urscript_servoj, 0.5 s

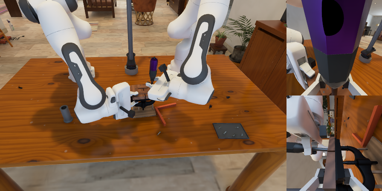R joints 3 40 19 118 79 81 -65, 472 17 133, -40 92 0, 0 0 -100, 34. L joints -11 25 21 126 61 92 35, 443 94 207, -56 -82 -8, -83 56 8, 30. Camera 1118 3 669, -78 6 -63, 7 100 1
servoj([0.0445, 0.7054, 0.3347, 2.0529, 1.3832, 1.4147, -1.1284]) # right
rq_move(148) # right
servoj([-0.1865, 0.4419, 0.3705, 2.2031, 1.0651, 1.6023, 0.6091]) # left
rq_move(158) # left

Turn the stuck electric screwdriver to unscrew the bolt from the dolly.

servoj([0.0449, 0.7071, 0.3360, 2.0510, 1.3859, 1.4145, -1.1310]) # right
rq_move(251) # right
servoj([-0.0970, 0.6854, 0.3953, 1.8236, 0.6880, 1.9063, 0.6844]) # left
